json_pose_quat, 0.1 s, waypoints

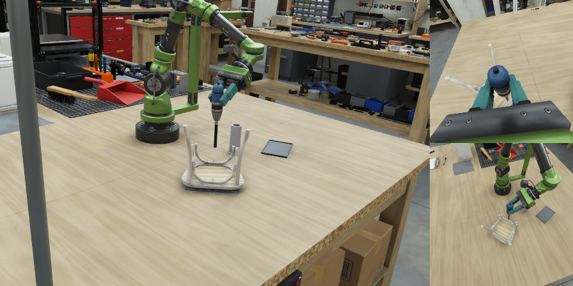R 358 -65 245, 4 -80 -60, -100 -5 0, 35. Camera 1208 -1032 596, -62 70 -36, 73 68 6
{"arm": {"position": [0.358, -0.065, 0.245], "rotation": [0.308, 0.648, -0.617, 0.324], "gripper": 0.035}}

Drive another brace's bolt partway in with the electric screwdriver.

{"arm": {"position": [0.402, -0.069, 0.243], "rotation": [0.312, 0.648, -0.615, 0.324], "gripper": 0.025}}
